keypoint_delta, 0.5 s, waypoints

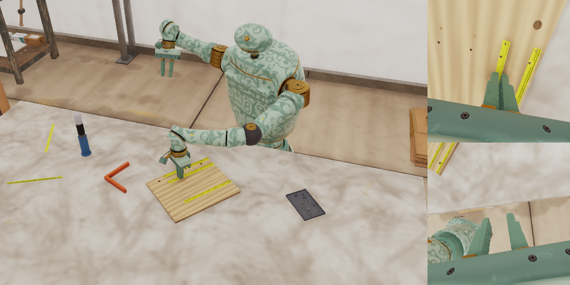R -223 964 1764, -8 91 -41, -98 1 22, 26. L -143 1212 1329, 0 100 0, -54 0 84, 3. Base. Camera 1240, 0 61 79, 100 0 0

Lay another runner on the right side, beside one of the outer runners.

R500500500 L500503500491499513508499488 B500500500
